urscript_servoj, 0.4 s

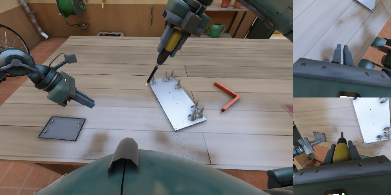R joints 92 42 -67 96 -72 93 59, 464 -118 271, 0 42 -91, 0 -91 -42, 35. L joints 93 61 -98 115 -69 59 -23, 412 149 121, 0 -54 -84, -93 -30 19, 8. Torso joints 304. Base. Camera 107 -10 469, 66 -8 -75, -13 -99 0
servoj([1.6139, 0.7243, -1.1752, 1.6788, -1.2537, 1.6221, 1.0320]) # right
rq_move(175) # right
servoj([1.6165, 1.0651, -1.7033, 2.0012, -1.2045, 1.0267, -0.3928]) # left
rq_move(236) # left
set_torso([0.304])
set_base([0.000, 0.000, 0.0000])

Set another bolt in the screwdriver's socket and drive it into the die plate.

servoj([1.6959, 0.6631, -1.2912, 1.3933, -1.4241, 1.8226, 0.7870]) # right
rq_move(253) # right
servoj([1.6690, 1.1441, -1.8026, 1.9784, -1.3416, 1.1733, -0.0517]) # left
rq_move(234) # left
set_torso([0.307])
